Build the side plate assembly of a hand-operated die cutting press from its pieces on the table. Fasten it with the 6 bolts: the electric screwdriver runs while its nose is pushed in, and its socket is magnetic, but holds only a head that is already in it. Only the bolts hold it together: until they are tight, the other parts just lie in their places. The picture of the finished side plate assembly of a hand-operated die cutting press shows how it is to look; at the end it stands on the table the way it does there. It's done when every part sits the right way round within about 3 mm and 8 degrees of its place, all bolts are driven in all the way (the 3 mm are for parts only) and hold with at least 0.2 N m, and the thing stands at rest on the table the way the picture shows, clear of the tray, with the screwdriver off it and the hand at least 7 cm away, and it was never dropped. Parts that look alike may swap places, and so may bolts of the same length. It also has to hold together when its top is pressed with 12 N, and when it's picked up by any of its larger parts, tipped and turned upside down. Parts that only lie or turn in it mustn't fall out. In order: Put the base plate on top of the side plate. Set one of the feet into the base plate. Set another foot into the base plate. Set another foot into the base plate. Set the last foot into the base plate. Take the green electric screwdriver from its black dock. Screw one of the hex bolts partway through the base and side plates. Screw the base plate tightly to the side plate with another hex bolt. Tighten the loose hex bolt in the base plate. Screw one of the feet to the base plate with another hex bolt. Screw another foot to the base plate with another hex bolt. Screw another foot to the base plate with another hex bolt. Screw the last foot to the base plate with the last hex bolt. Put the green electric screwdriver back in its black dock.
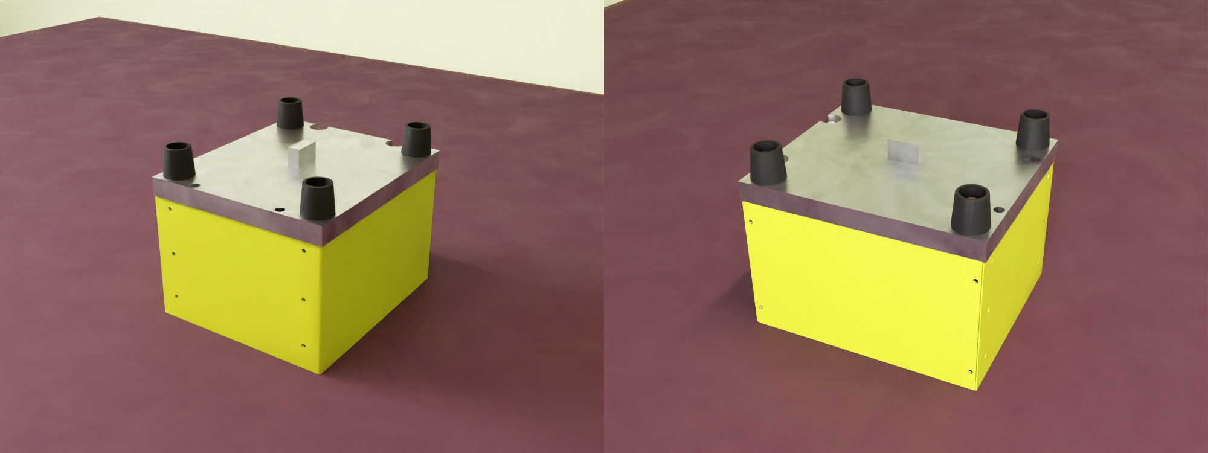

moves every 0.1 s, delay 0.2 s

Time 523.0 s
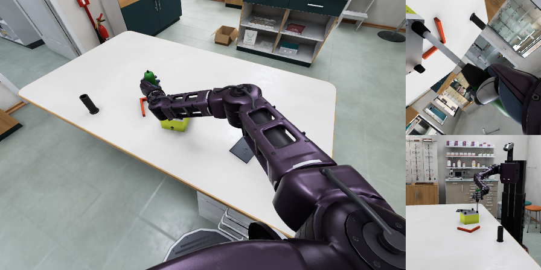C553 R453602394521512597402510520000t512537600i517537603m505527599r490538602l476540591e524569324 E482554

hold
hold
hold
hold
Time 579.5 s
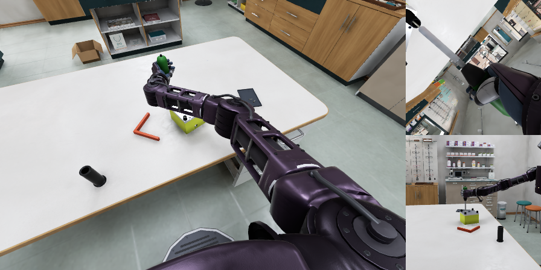C553 R469594403557510581418510557000t512538599i517536603m505527599r490538602l476541590e519576320 E482554

hold
R500502499500500500500
R500503499
hold
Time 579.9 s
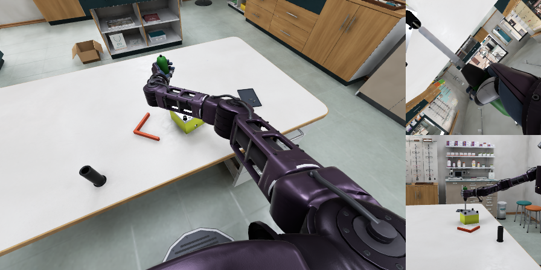C553 R468594403557510581418510557000t512538599i517536603m505527599r490538602l476541590e518576321 E482554

R499503498
R500503498
R500503498
R500503499
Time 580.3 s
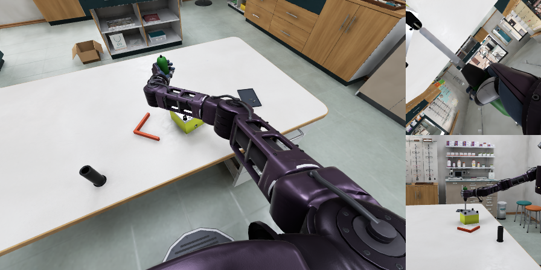C553 R468595403557510581418509557000t512538599i517536603m505527599r490538602l475541590e518577321 E482554

hold
hold
hold
hold
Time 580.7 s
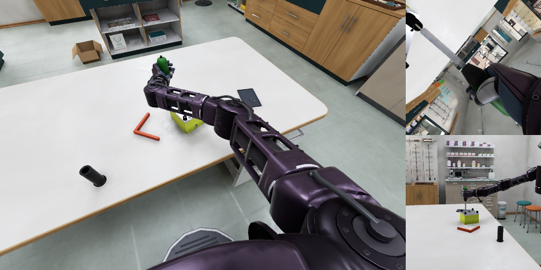C553 R468595403557510581418509556000t512538599i517536603m505527599r490538602l475541590e518577321 E482554

hold
R500503499
R500504499
hold
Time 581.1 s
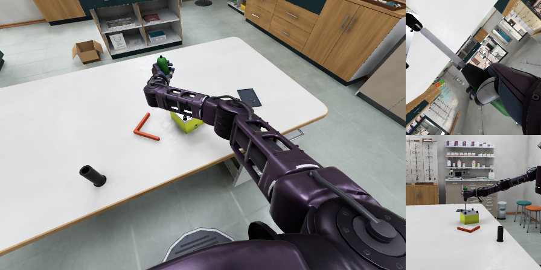C553 R468595403557510581418509556000t512538599i517536603m505527599r490538602l475541590e518577321 E482554

hold
hold
hold
hold
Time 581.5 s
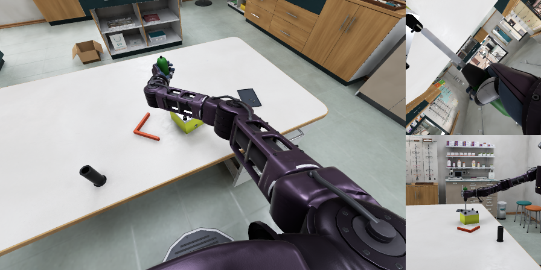C553 R468595403557511581418509556000t512538599i517536603m505527599r490538602l475541590e518577321 E482554

Rl500497499
hold
hold
Ri497473479
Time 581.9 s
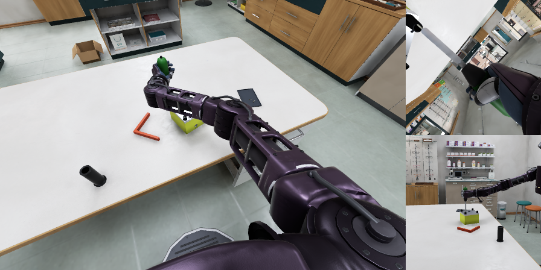C553 R468595403557511581418509556000t512538599i517536603m505527599r490538602l475541590e518577321 E482554

hold
hold
hold
hold
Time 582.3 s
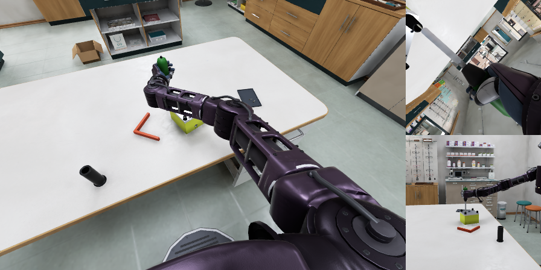C553 R468595403557511581418509556000t512538599i517536603m505527599r490538602l476540590e518577321 E482554

hold
hold
hold
hold
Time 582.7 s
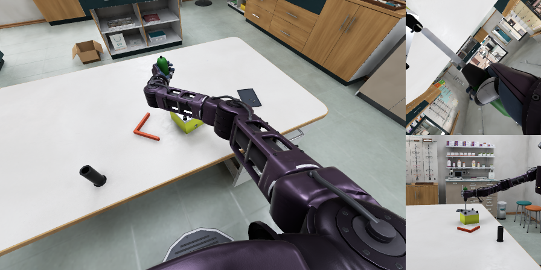C553 R468595403557511581418509556000t512538599i517536603m505527599r490538602l476540590e518577321 E482554

hold
R500502499
R500501500
R500498500
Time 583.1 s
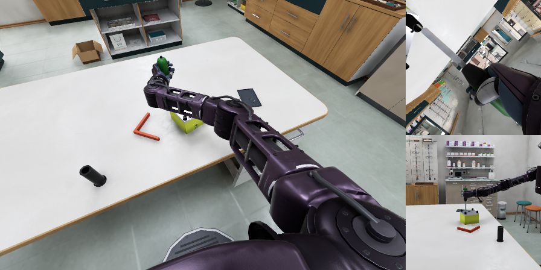C553 R468595403557511581418509556000t512538599i517536603m505527599r490538602l476540590e518577321 E482554

R500495499
R500492499
R500490499
R499488498
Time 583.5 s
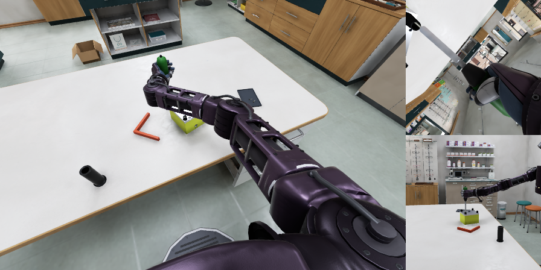C553 R468594403557510581418510557000t512538599i517536603m505527599r490538602l476540590e519576321 E482554

R498490496t508524487l499498500
R496493495
R495495494
R495497495l499497499
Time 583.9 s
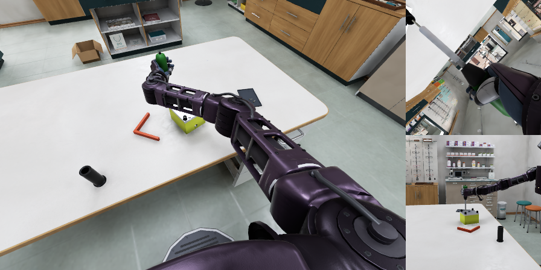C553 R468590403558510581418510557000t512538599i517536603m505527599r490538602l476541591e519575321 E482554

hold
hold
hold
R500499498500500500500
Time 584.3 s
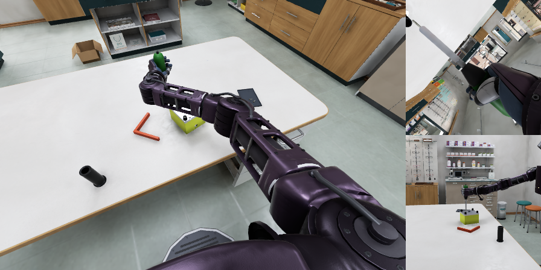C553 R467590401557509581418510557000t512538599i517536603m505527599r490538602l475541591e518575321 E482554

hold
hold
R499498499
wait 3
Rl500497499
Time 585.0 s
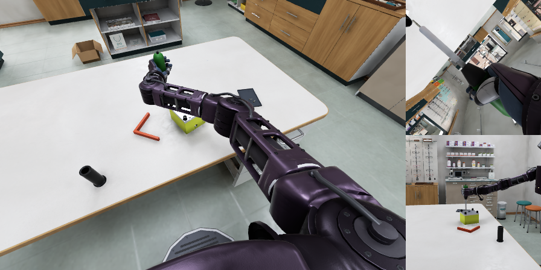C553 R467590401557509581418510557000t512538599i517536603m505527599r490538602l476541591e518575321 E482554

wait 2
R502499500
R503500501
R504502502l499497499
R504503502
R502505501
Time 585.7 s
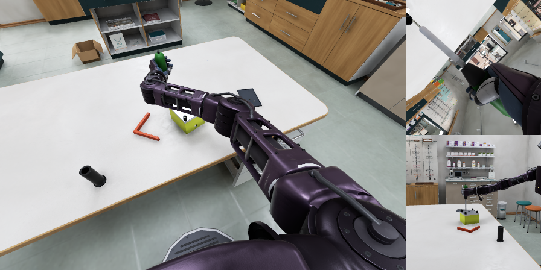C553 R468590402558509581418510557000t512538599i517536603m505527599r490538602l476541590e519575321 E482554

R501505499
R500504498
R500502498
hold
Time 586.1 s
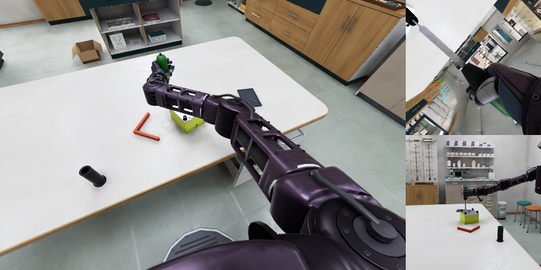C553 R469593403557509581418510557000t512538599i517536603m505527599r490538602l476541590e519576321 E482554

hold
R499498499
hold
hold
Rl498498500
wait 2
Rl499497499
hold
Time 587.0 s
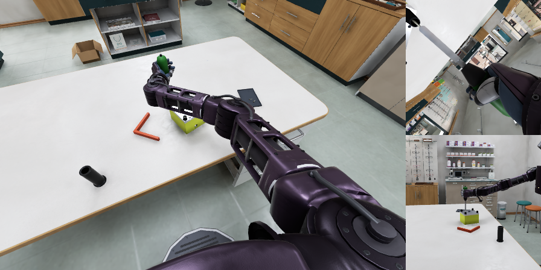C553 R469593403557509581418510557000t512538599i517536603m505527599r490538602l475541591e519576320 E482554

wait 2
R499500499
Rl499497499
R499500498
R500500498
R500500499
R500500499
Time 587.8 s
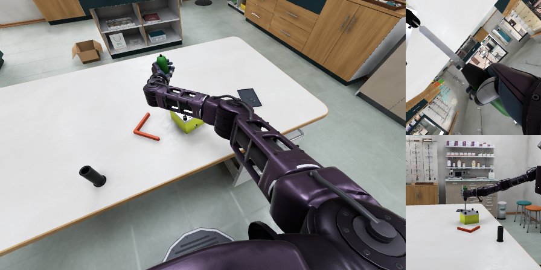C553 R469594403557509581418510557000t512538599i517536603m505527599r490538602l476541590e519577320 E482554

R499500499
R499501498
hold
R500501498
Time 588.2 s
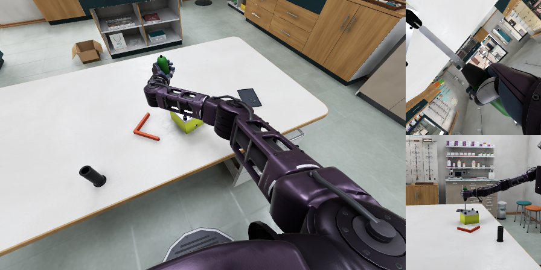C553 R469594403557509581418510557000t512538599i517536603m505527599r490538602l476541590e518577320 E482554

hold
R500501499
hold
R500500498
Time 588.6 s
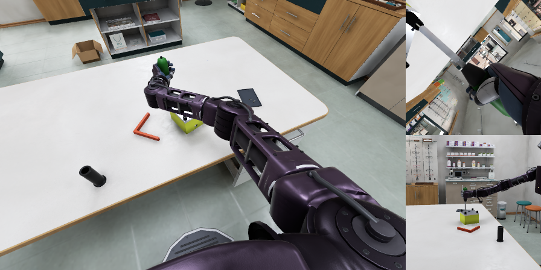C553 R469595403557509581418510557000t512538599i517536603m505527599r490538602l476541590e518577320 E482554

hold
hold
R499499499
hold
hold
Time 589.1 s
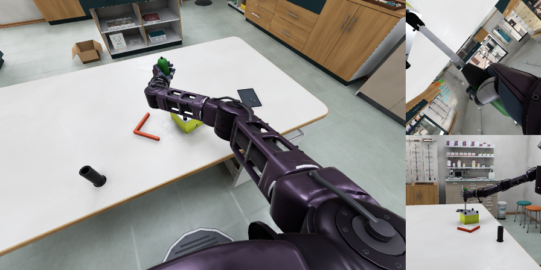C553 R469596403557509581418510557000t512538599i517536603m505527599r490538602l476541590e519578320 E482554

hold
hold
hold
hold
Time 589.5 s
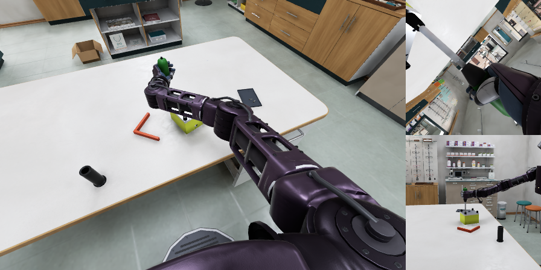C553 R469596403557509581418510557000t512538599i517536603m505527599r490538602l476541590e518577320 E482554

hold
hold
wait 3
R498499499
R498500499
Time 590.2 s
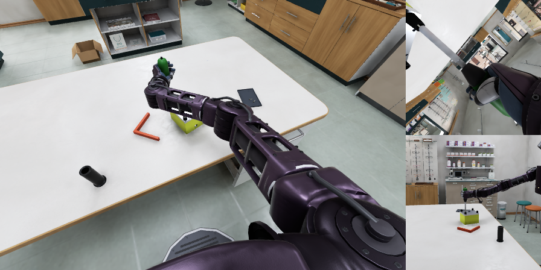C553 R469596403557509581418510557000t512538599i517536603m505527599r490538602l476541590e518577320 E482554

R498500499
R499500499
R499500499
R499501499
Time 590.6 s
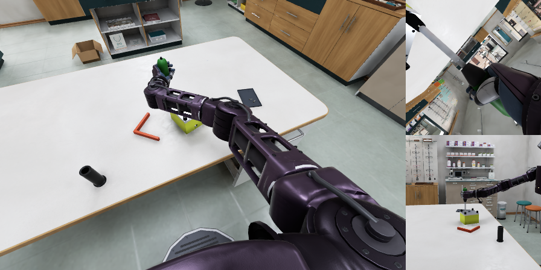C553 R468596403557509581418510557000t512538599i517536603m505527599r490538602l476541590e517578320 E482554

hold
R499498498
hold
R500498499
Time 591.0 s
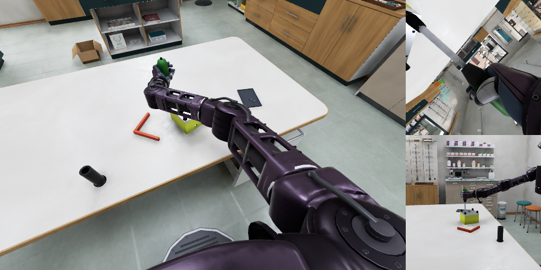C553 R468597404558509581418510557000t512538599i517536603m505527599r490538602l476541591e517578320 E482554

hold
hold
hold
hold
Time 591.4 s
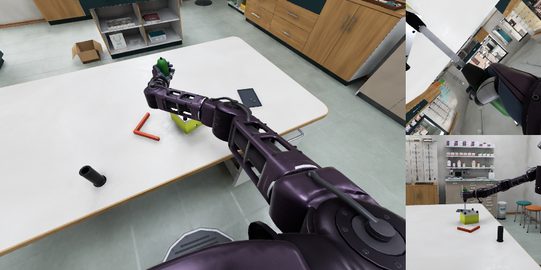C553 R468596404557509581418510557000t512538599i517536603m505527599r490538602l476541591e517578320 E482554

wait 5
R500499498
R502500498
R503500497
R503499497
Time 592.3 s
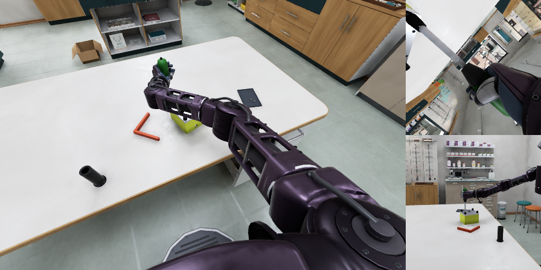C553 R469596403557509581418509557000t512538599i517536603m505527599r490538602l476541591e518578320 E482554

hold
R499499499
R498499500
R497499501
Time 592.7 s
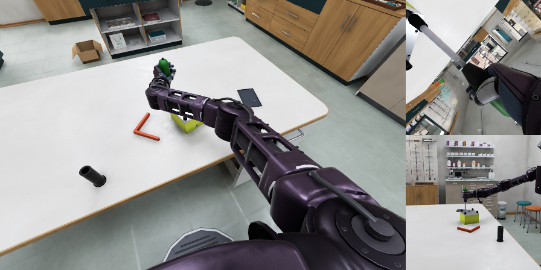C553 R469597403558509581418509557000t512538599i517536603m505527599r490538602l476541590e519578320 E482554

R497499502
R497499502
R497499500
R499499498
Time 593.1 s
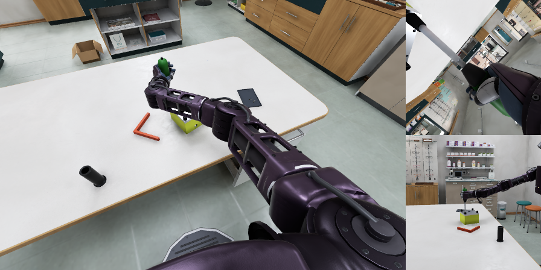C553 R468597404558509581418510557000t512538599i517536603m505527599r490538602l475541591e517577320 E482554

R500499496
R502499496
R502499495
R502499496
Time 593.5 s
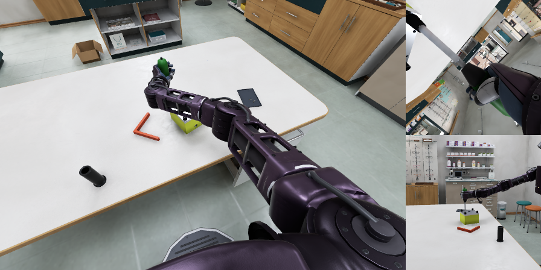C553 R468597404557509581418510557000t512538599i517536603m505527599r490538602l475541591e518578320 E482554

hold
R499499499
R497499499
R496499500
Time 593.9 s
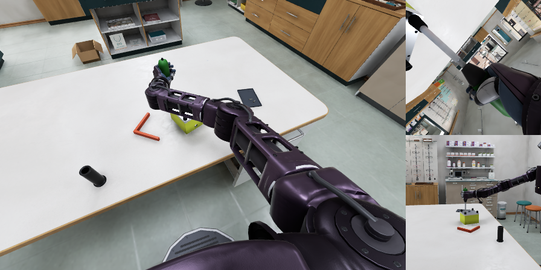C553 R469597403558509581418509557000t512538599i517536603m505527599r490538602l475541590e518578320 E482554

R497499500
R497499501
Rl500497499
R499499498500500500500
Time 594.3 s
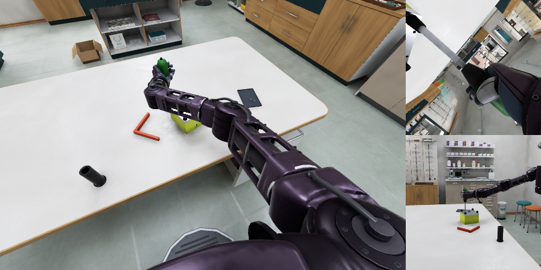C553 R468597404558509581418510557000t512538599i517536602m505527599r490538602l475541591e517578320 E482554

hold
R501499497
hold
hold
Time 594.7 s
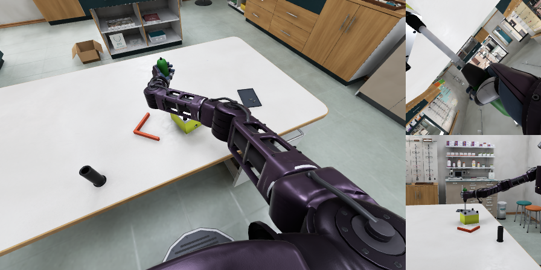C553 R468597404558509581418510557000t512538599i517536602m505527599r490538602l476541590e517578319 E482554

R500499499
hold
hold
hold
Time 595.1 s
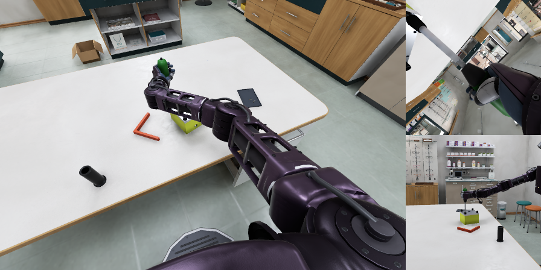C553 R468597404558509581418510557000t512538599i517536602m505527599r490538602l476541590e517578320 E482554

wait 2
Rl499498500
hold
Rl499497499
Ri497474480
R500501498
R500503498
R499504498i497473479
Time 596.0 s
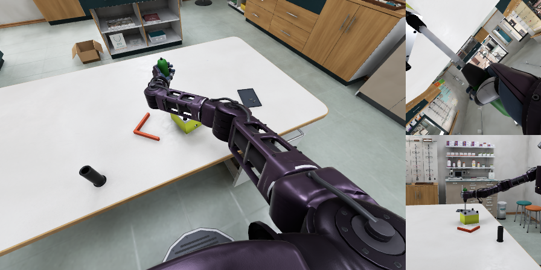C553 R468597403558509581418510557000t512538599i517536603m505527599r490538602l476541590e517578320 E482554

R499504499
hold
hold
hold
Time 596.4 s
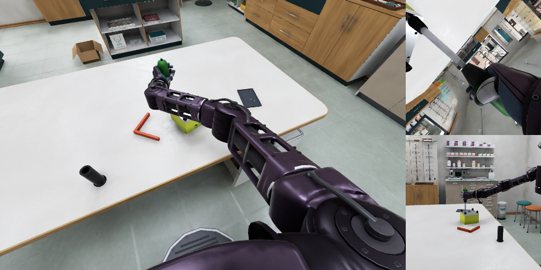C553 R468597404558509581418510557000t512538599i517536603m505527599r490538602l475541590e517578320 E482554

hold
R499502499
hold
R499503499
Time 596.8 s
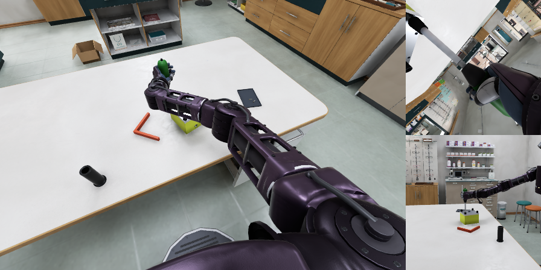C553 R468597404558510581418510557000t512538599i517536603m505527599r490538602l475541590e517578320 E482554

hold
hold
hold
R500502499
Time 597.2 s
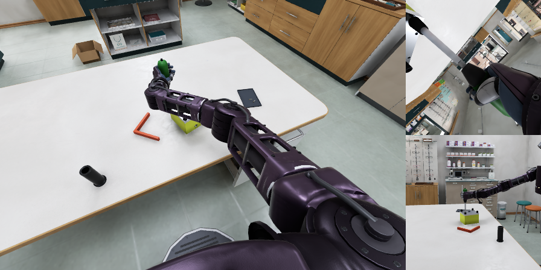C553 R468598404558510581418510557000t512538599i517536603m505527599r490538602l475541590e517578320 E482554

hold
hold
hold
hold
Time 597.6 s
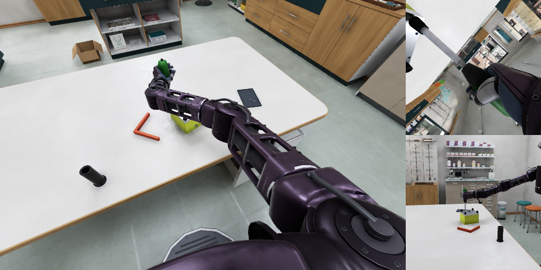C553 R469598404558510581418510557000t512538599i517536603m505527599r490538602l475541590e517578320 E482554

hold
hold
hold
R499502498
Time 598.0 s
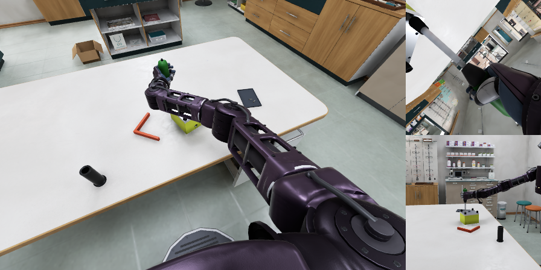C553 R469598404558510581418510557000t512538599i517536603m505527599r490538602l475541590e517578320 E482554

hold
hold
hold
hold
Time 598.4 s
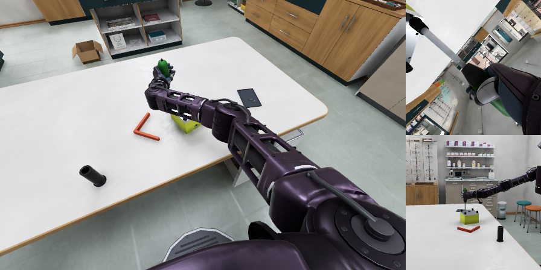C553 R469598404558510581418510557000t512538599i517536603m505527599r490538602l475541590e517578320 E482554

R500502499
hold
hold
hold
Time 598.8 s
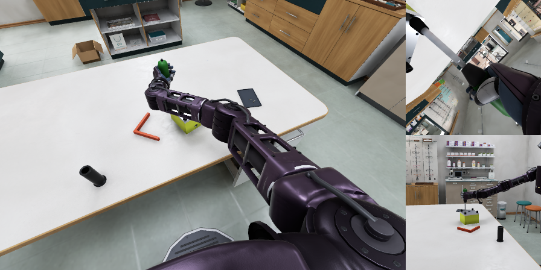C553 R469598404558510581418509557000t512538599i517536603m505527599r490538602l475541590e517579320 E482554

R499502498
hold
hold
R499502499
